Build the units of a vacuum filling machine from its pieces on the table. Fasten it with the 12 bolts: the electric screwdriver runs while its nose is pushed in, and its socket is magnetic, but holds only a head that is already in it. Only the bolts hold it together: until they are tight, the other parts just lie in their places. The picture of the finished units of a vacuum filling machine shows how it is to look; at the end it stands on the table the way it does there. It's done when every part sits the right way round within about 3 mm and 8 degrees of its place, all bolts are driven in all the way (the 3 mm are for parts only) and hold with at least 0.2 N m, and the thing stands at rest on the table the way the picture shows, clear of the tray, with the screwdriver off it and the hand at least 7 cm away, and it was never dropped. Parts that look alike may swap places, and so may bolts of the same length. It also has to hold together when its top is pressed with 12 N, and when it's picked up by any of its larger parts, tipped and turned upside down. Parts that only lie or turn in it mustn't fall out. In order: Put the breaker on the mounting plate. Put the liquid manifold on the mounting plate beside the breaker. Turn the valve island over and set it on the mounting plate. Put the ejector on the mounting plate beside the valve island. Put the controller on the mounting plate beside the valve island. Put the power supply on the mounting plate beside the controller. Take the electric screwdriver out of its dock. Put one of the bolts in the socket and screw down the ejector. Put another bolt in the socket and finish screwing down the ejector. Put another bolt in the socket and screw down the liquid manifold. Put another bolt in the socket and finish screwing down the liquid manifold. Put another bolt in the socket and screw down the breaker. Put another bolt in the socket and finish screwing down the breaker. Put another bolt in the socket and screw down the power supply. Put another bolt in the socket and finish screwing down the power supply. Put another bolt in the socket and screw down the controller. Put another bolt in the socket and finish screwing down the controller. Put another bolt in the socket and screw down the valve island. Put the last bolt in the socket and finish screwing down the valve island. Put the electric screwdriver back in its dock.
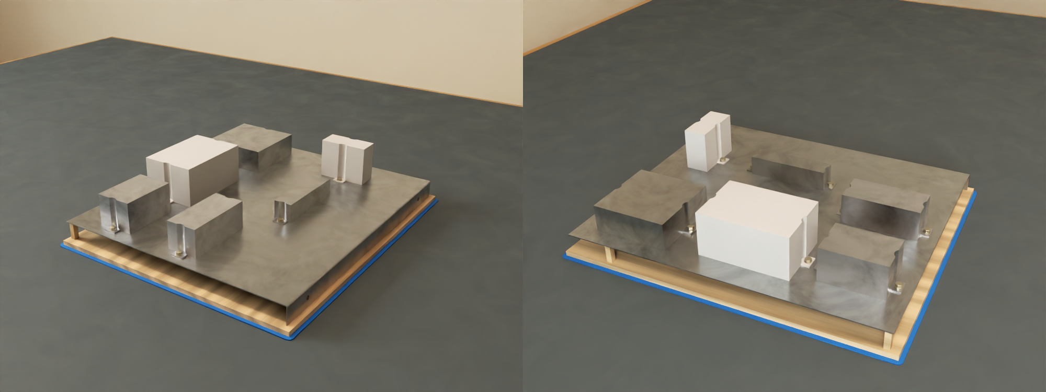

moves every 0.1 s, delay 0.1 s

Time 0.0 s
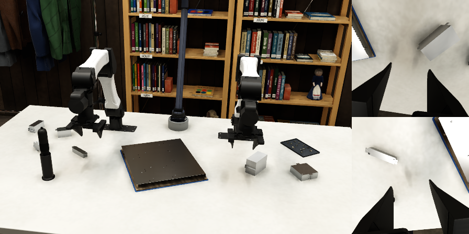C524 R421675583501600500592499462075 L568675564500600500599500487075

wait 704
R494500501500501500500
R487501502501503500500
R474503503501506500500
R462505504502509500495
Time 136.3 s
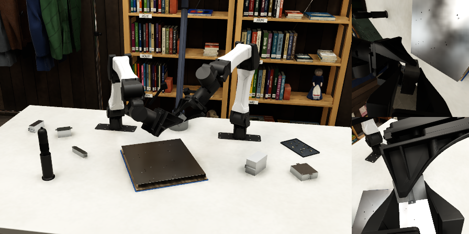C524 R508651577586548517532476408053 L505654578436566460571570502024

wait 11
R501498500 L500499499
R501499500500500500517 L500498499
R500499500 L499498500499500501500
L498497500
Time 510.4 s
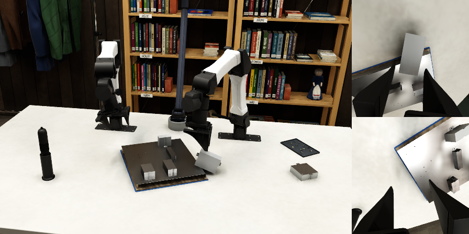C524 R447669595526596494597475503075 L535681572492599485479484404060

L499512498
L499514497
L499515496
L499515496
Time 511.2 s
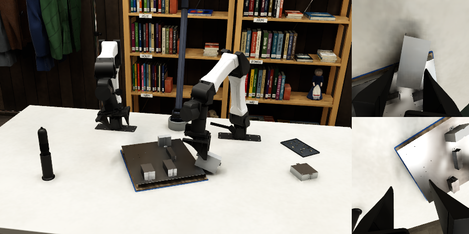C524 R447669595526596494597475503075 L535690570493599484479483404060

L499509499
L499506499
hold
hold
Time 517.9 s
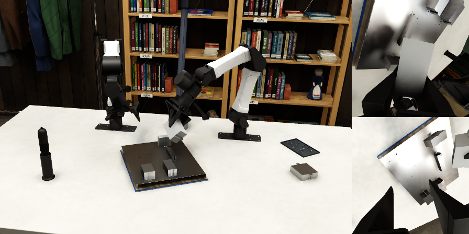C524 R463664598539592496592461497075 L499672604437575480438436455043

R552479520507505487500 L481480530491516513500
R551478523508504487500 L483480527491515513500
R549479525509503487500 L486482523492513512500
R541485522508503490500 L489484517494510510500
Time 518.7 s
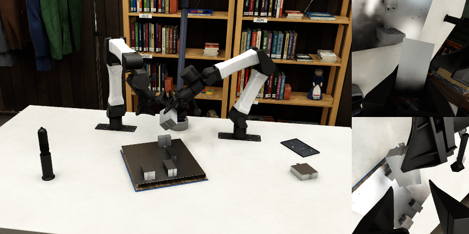C524 R491657611558581505581443484075 L494666618422562490441423476043

hold
hold
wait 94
R501501500
R502503501
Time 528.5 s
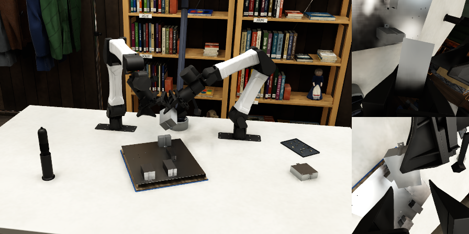C524 R491658611558581505581443484075 L494666618422562490441423476043

R502506502500500499500
R503509503
R505512503500501499500
R506513502500501499500
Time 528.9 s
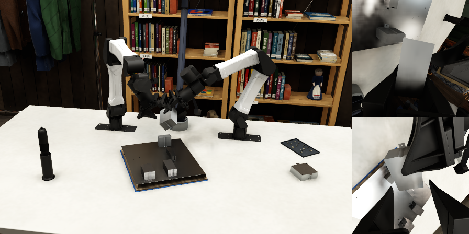C524 R492661612559581505580443484075 L494666618422562490441423476043

R506513501
R507513500
R508512500
R508511499
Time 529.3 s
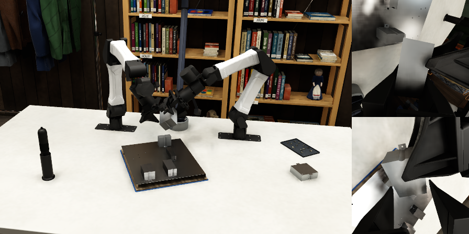C524 R495666612559580505580442483075 L494666618422562490441423476043

R507510499
R506509500
R504507500
hold
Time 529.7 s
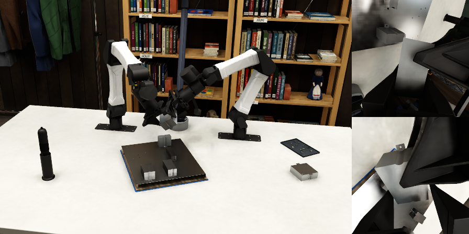C524 R497669612560580505580442483075 L494666618422562490441423476043

R501503499
R501502499500501500460
R500501499500501500460
R500501500500500501460
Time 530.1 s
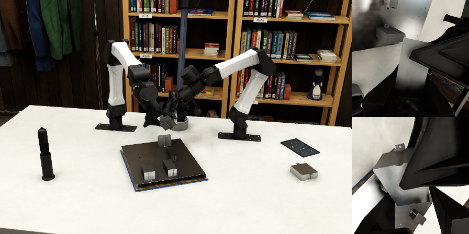C524 R497670612560580504579442483060 L494666618422562490441423476043

R500501500500500501490
R500500500500500501490
R500500500500500501490
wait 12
L494491498
R501499500501500499500 L496494499498500503500
R502497500501500498500 L498497500499500501516
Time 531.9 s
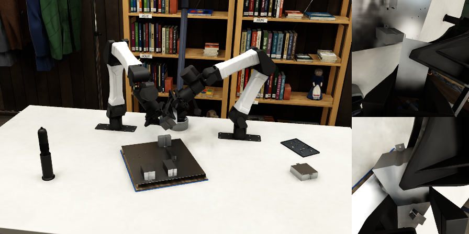C524 R497670612560580505580442483060 L494666618422562490441423476043

R503496501 L499499501499500500500
R504496502501500497500 L500501501500500500500
hold
hold
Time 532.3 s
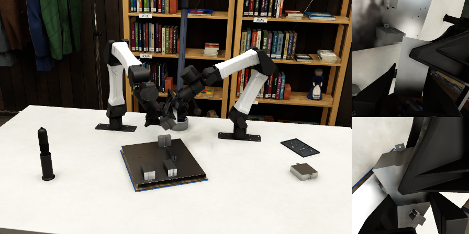C524 R498670612560580505579441483060 L494667619423563490441423476059

L500500500500500500500
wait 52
L503497500
R502497502 L506494500499500500500
R497498505503501499500 L513489501
R489500508504502501500 L519485500
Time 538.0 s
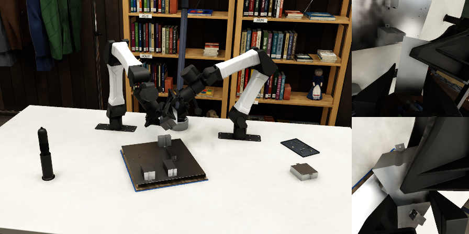C524 R497670612560580505579442483060 L496665619423562490441423476059

R476502514507504503500 L523482499500499499500
R465505519509505506500 L524483494501496498500
R457507524511506508500 L522492480501491495500
R453507527511506510500 L519501466501485492507
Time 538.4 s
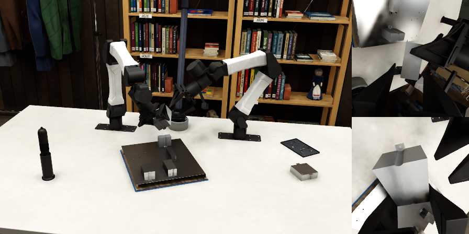C524 R487673617553584508583450475060 L504659617424564487440424474059

R450505524510504512500 L518507458501482490500
R450503517508500513500 L519508456501481490500
R453501505505495514500 L522508456502481489500
R458499493501490514500 L525508456502481489500
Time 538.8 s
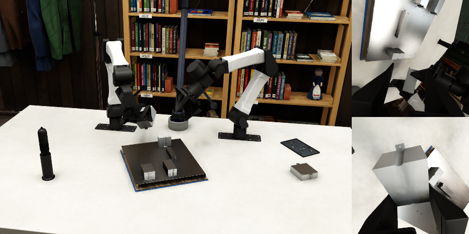C524 R467676623537592515590469469060 L511661602437572472439432460066

R468498479498487513500 L528510458502481489500
R478498469495485511500 L531511461502481490505
R487499459492484509500 L533511463503481490500
R493501453491484507500 L534511465503481490500
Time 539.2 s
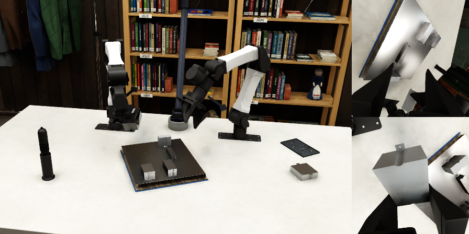C524 R456676614518597514598484486060 L521665587456581461442441444071

R500503449490484506500 L536511466503482489500
R506504448489485506500 L539511467504482489500
R514505449488486504500 L541511468504481489500
R521506451488487503500 L543512470505481490503
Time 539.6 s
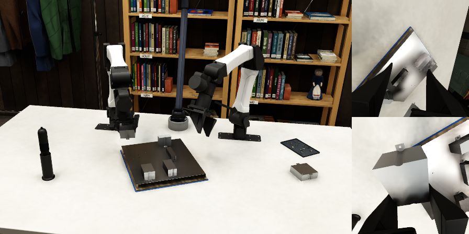C524 R456677594508600502599492508060 L535669574477587457450452428071

R526507453488488501500 L544512473505482490500
R529507453488489500500 L545512475505482490500
R530508456488490500500 L547511478505482490500
R529510459489491500500 L549511480506482490500
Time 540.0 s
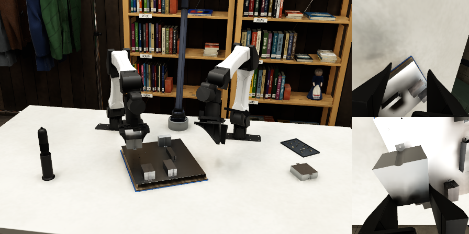C524 R466680575508599486597496524060 L552673564499591460463462415074

R520515471492493500500 L551510484507482490500
R512520483 L552510487507482490500
R505519494498498500500 L553510491507482490500
R501516498 L554511493508482490500
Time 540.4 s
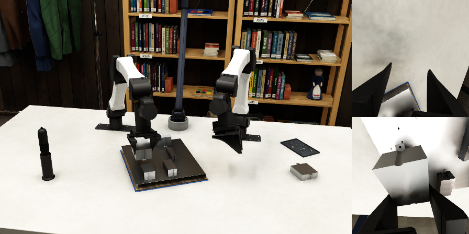C524 R473686566509597478595498531060 L571677559519593470480474406074

R500511499 L556511495508482490500
R500506499 L557510497509482491500
L557509501509483491500
L557509504509483492500
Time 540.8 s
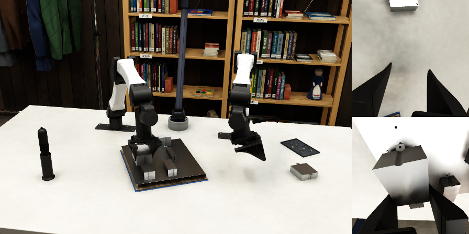C524 R474690566510597478595498531060 L591681557536592486500485401074

L558509508510483492500
L558510510510483492500
L555512513510484493500
L549515514509486494500
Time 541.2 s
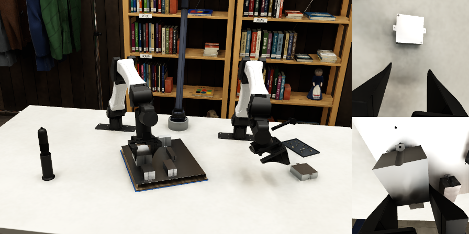C524 R474690566510597478595498531060 L613685560546588507520497402074

L534518511506491497500
L519520505
L508516501
L504511500
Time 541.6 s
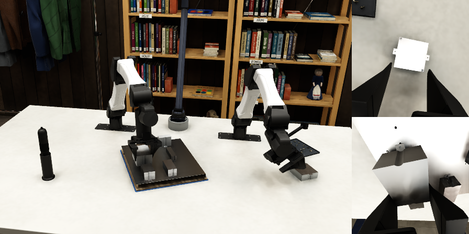C524 R474690566510597478595498531060 L624691564548586518530503405074

hold
hold
L500501500
hold
hold
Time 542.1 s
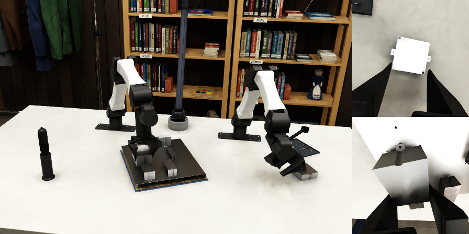C524 R474690566509597478595498531060 L624693564548586518531503405074

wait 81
R499500499
R499501499500500500500
R499503500
R500504499
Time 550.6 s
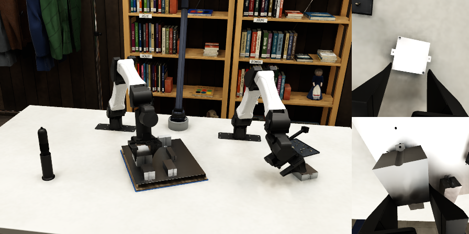C524 R473691566510597478595498531060 L625693564548586518531503405074

R500505499500500500500
R500504499500500499500
R501503500
R501503500
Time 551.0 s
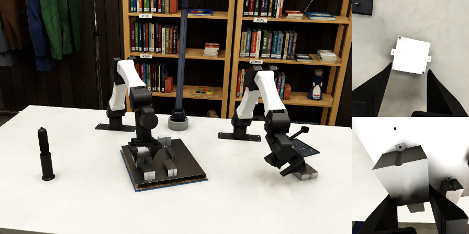C524 R473693566510597479595497531060 L625693564548586518531503405074

R500502499500500500500
hold
R501500500
R501500500500498500500
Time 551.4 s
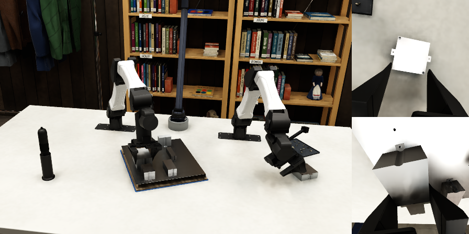C524 R473694566510597479595497531060 L625693564548586518531503405074

R502501500500497500500
R501500500
R500500500500501500500
R499500500500502500500
R499501499500503500500
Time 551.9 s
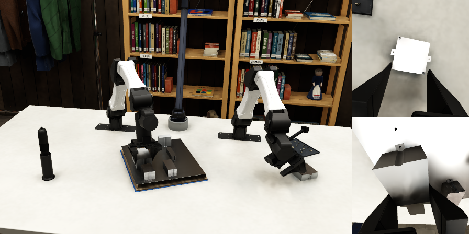C524 R473694566509597479595498532060 L625693564548586518531503405074

R499500500500503500500
R500500500
R501500500500501499500
R502500500500499499500
R503501501500498500500
hold
R500500500500500500500
R500501500500501500500
hold
R500501500
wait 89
R500501500500501500514
R500500500500501500509
hold
hold
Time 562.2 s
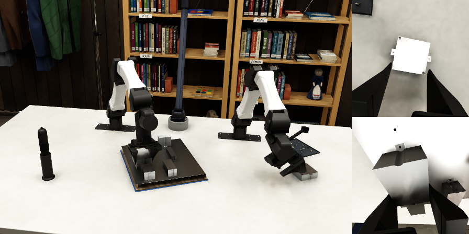C524 R474694566510597479595497532060 L625693564548586518531503405074

hold
hold
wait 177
L500501500499501499500
L500501500498502498500
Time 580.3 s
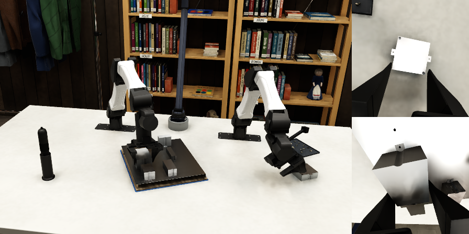C524 R474694566510597479595497531069 L624693564548586518530503405074

L500502501497503497500
L500502501496504497500
L502503502
L504503502498501499500
